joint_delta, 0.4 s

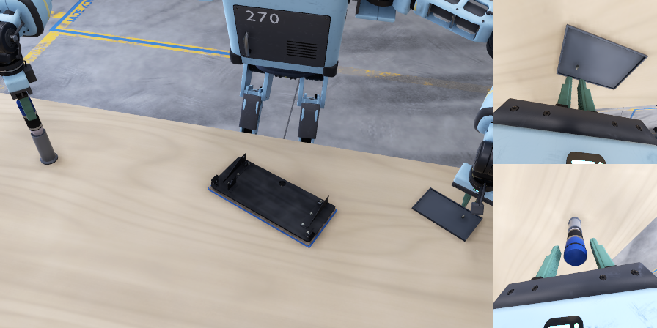R joints 112 74 -95 76 -89 85 -133, 476 -587 188, 0 0 -100, -72 -70 0, 56. L joints 101 69 -106 80 86 -78 167, 419 551 50, -23 11 -97, -44 -90 0, 12. Torso joints 447. Base. Camera 1260 165 959, -67 -15 -72, -22 97 1

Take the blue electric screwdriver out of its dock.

R458493493490502450497500 L500500500501500500500500
